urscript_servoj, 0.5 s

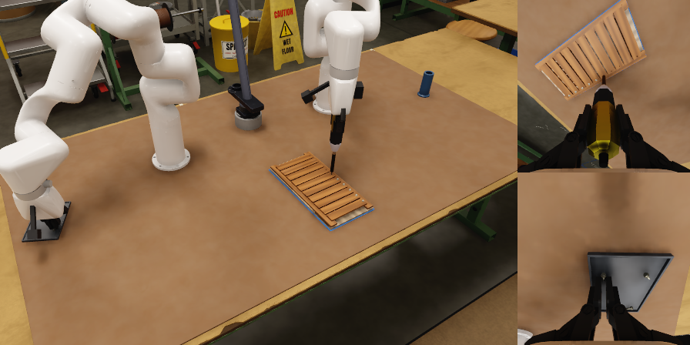R joints -29 21 -39 132 6 42 -48, 188 -728 33, -20 8 -98, -41 -91 1, 6. L joints 13 -3 23 122 1 61 -84, 416 61 216, 0 1 -100, -87 50 1, 33. Camera 1213 -668 900, -67 39 -64, 51 86 -1
servoj([-0.5083, 0.3629, -0.6810, 2.2962, 0.1071, 0.7245, -0.8392]) # right
rq_move(238) # right
servoj([0.2355, -0.0596, 0.4079, 2.1349, 0.0159, 1.0730, -1.4616]) # left
rq_move(159) # left

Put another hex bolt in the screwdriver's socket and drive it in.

servoj([-0.5121, 0.3681, -0.6767, 2.2968, 0.1119, 0.7189, -0.8436]) # right
rq_move(232) # right
servoj([0.2358, -0.0613, 0.4079, 2.1394, 0.0164, 1.0709, -1.4624]) # left
rq_move(255) # left
